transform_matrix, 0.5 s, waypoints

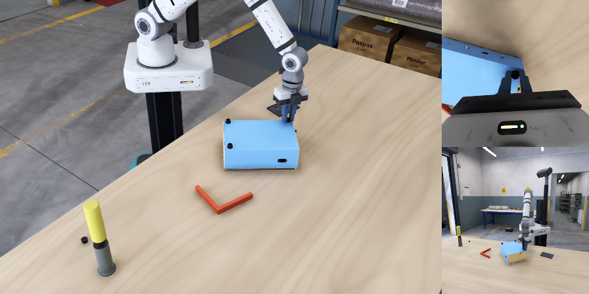R 414 465 110, 1 -2 -100, -29 96 -2, 17. Base. Camera 1716 123 978, -80 6 -60, 8 100 0
matrix: -0.958 -0.287 0.015 0.414 -0.287 0.958 -0.017 0.465 -0.009 -0.021 -1.000 0.110; gripper: 0.017
base: 0.000 0.000 0.000

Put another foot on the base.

matrix: -0.958 -0.287 0.015 0.415 -0.287 0.958 -0.016 0.466 -0.010 -0.020 -1.000 0.108; gripper: 0.032
